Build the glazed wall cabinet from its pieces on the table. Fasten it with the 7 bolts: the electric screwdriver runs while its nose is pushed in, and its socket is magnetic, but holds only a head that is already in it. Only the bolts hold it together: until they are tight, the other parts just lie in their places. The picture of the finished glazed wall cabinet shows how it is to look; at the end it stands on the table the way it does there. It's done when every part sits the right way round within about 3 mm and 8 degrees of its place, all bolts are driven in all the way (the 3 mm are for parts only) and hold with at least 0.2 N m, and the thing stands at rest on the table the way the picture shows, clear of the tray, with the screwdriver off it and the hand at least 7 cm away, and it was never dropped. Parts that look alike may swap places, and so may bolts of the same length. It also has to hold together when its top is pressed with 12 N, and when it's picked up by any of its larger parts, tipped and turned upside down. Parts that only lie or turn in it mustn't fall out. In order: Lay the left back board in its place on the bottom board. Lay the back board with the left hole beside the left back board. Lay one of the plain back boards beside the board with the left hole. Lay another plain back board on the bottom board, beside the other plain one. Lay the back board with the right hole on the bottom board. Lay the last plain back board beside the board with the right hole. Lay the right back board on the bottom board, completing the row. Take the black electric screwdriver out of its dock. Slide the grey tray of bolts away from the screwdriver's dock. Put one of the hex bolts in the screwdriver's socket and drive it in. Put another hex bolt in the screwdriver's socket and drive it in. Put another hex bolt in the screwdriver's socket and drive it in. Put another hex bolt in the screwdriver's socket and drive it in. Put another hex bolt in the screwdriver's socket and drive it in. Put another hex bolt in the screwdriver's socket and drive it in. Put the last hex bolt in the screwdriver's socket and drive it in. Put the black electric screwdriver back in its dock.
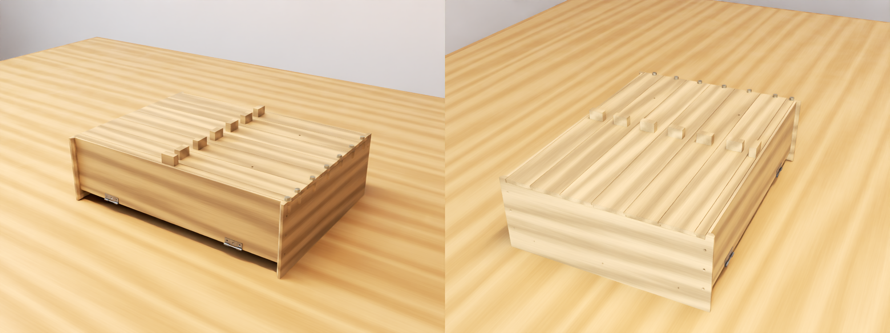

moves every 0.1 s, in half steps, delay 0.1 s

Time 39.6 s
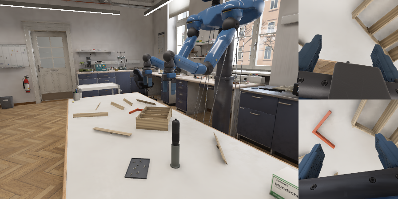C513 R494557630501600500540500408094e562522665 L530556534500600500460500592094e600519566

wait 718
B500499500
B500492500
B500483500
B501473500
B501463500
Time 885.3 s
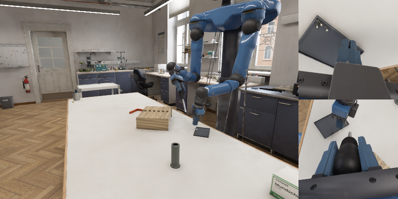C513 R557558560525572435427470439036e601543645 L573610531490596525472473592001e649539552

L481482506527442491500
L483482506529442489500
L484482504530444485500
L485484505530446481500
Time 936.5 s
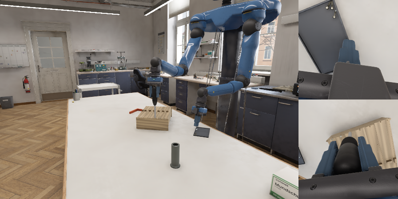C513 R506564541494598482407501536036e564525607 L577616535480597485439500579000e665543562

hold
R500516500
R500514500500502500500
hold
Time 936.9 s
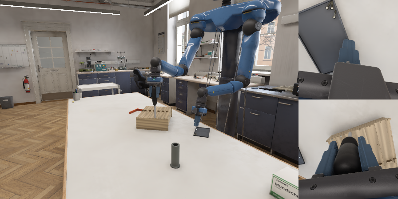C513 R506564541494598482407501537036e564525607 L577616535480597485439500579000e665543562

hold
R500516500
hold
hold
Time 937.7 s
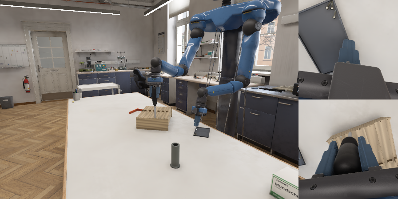C513 R506564541493598482408501538036e564525607 L577616535480597485439500579000e665543562

R500516502
hold
hold
hold
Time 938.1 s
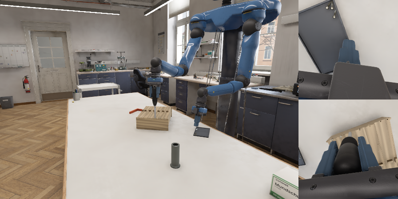C513 R506564541493598482408501538036e564525607 L577616535480597485439500579000e665543562

R498514500502502498500
hold
R500516500
hold
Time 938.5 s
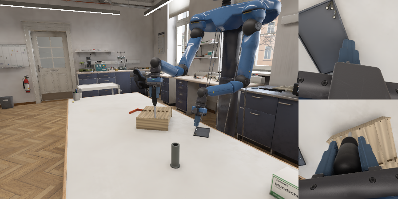C513 R506564540494598483408501539036e564524607 L577616535480597485439500579000e665543562

hold
R500514502500502500500
R500516502
hold
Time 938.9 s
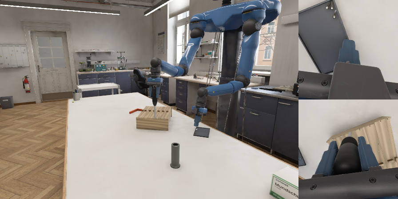C513 R506565541493598482408501539036e564525607 L577616535480597485439500579000e665543562

hold
hold
hold
hold
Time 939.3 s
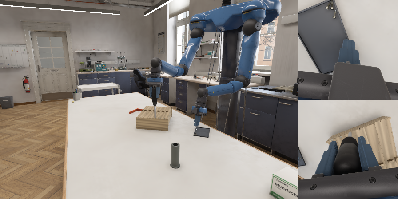C513 R506565541493598482408501539036e564525607 L577616535480597485439500579000e665543562

hold
R500516502500502500500
hold
hold
hold
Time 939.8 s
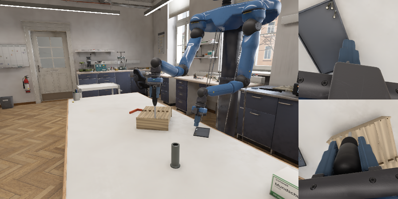C513 R506565541493598482408501540036e564525607 L577616535480597485439500579000e665543562

hold
hold
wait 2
R500516500500502500500
hold
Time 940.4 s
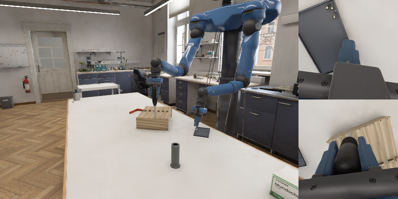C513 R506565541493598482409501541036e564525607 L577616535480597485439500579000e665543562

hold
hold
hold
hold
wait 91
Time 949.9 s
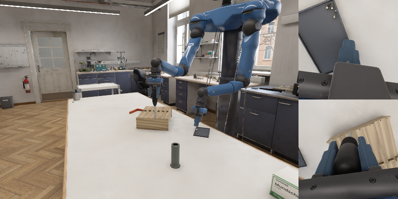C513 R506565541493598482409500541036e564525607 L577616535480597485439500579000e665543562

hold
hold
hold
hold
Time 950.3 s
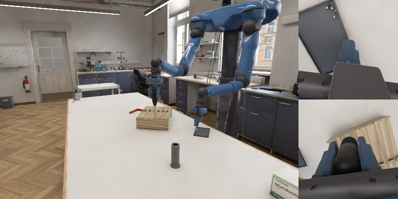C513 R506565541493598482409501541036e564525607 L577616535480597485439500579000e665543562

hold
hold
L498504500
L498514500
L496522502
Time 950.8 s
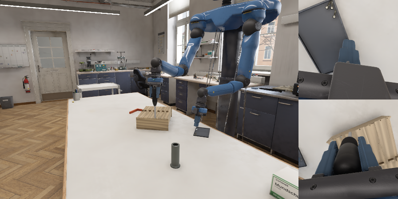C513 R506565541493598482409500541036e564525607 L577617535480597485439500579000e665543562

L496520502
L498516500
L500512500
L504510502
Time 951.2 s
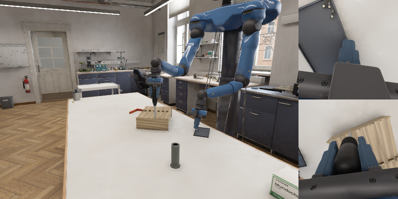C513 R506565541493598482409501541036e564525607 L577621536480597485439500579000e664543562

L505506507
L507504511
L507502511
L509502509
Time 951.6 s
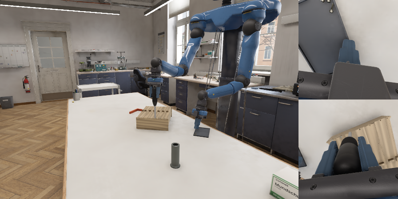C513 R506565541493598482409500541036e564525607 L579621538480597484439500579000e666543563

L511502507
L511500507
L507490507
L506482505500500500514
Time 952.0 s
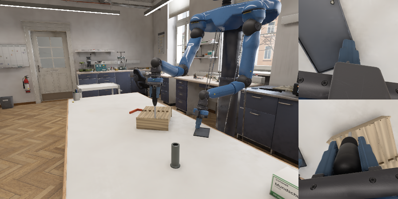C513 R506565541493598482409500541036e564525607 L582620539480597484439500579000e669543563

L502476500500500500509
L498476498
L496486498
hold
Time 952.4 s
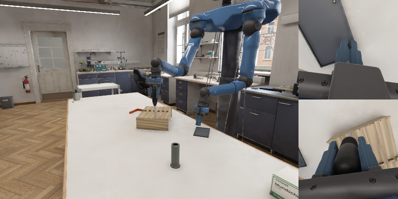C513 R506565541493598482409500541036e564525607 L582616540480597484439500579008e670543564

hold
hold
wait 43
L498502500502502496500
L504508504510510481500
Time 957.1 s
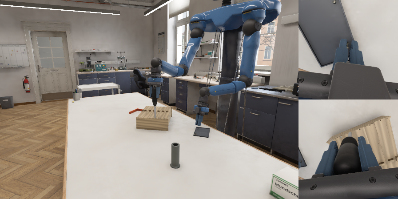C513 R506565541493598482409500541036e564525607 L582616540480597485439500579008e670543564

L511514511519520466503
L515516513526528454500
R498516500500500498500 L515516511529530451500
L511514507524524458500
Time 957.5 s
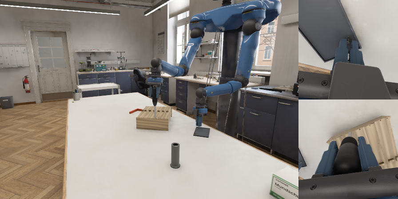C513 R506565541493598482409500541036e564525607 L585619542505600501453502588008e654541559

L510514505517516471500
L506514501507508485500
L500514500
L498510500
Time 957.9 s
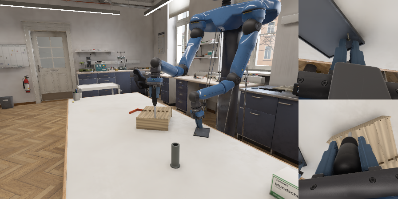C513 R506565541493598483409501541036e564524607 L587622543524597509463500593011e645539557

L498504500500500500489
hold
hold
hold
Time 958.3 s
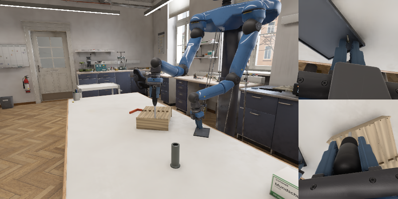C513 R506565541493598482409501541036e564525607 L587623543524597509463500593006e645538557

L498500498
L500492496
L505484492
L512486483
